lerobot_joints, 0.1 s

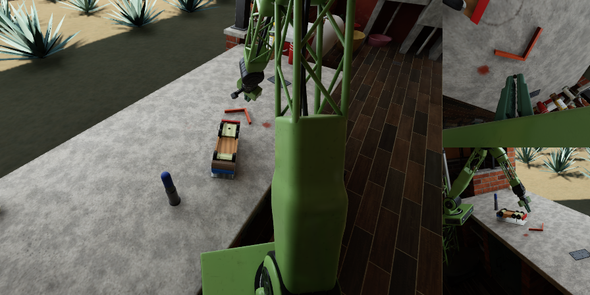R joints 3 32 120 -92 6 -41, 830 -63 166, 46 -13 -88, 72 64 28, 6. Torso joints 580. Base. Head -8 48. Camera 18 184 740, 66 -9 -74, -14 -99 0
{"j1.pos": 2.7, "j2.pos": 31.7, "j3.pos": 120.4, "j4.pos": -91.8, "j5.pos": 6.0, "j6.pos": -40.7, "grip.pos": 6, "t1.pos": 580.0, "forward.pos": 0.0, "left.pos": 0.0, "turn_left.pos": 0.0, "pan.pos": -7.9, "tilt.pos": 48.0}

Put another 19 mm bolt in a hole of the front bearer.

{"j1.pos": 2.5, "j2.pos": 30.4, "j3.pos": 123.2, "j4.pos": -85.9, "j5.pos": 2.7, "j6.pos": -40.7, "grip.pos": 0, "t1.pos": 579.9, "forward.pos": 0.0, "left.pos": 0.0, "turn_left.pos": 0.0, "pan.pos": -7.8, "tilt.pos": 48.0}
